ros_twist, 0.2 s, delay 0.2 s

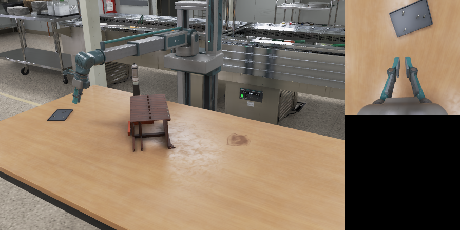R 1025 -83 123, 10 -32 -94, -98 -21 -4, 13. Base. Camera 2161 1266 763, -76 -50 -40, -54 84 -3

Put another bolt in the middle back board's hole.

twist: {linear: {x: 0.041, y: -0.206, z: -0.076}, angular: {x: 0.20, y: -0.01, z: -0.34}}
gripper: {position: 0.013}
cmd_vel: {linear: {x: 0.000, y: 0.000}, angular: {z: 0.00}}
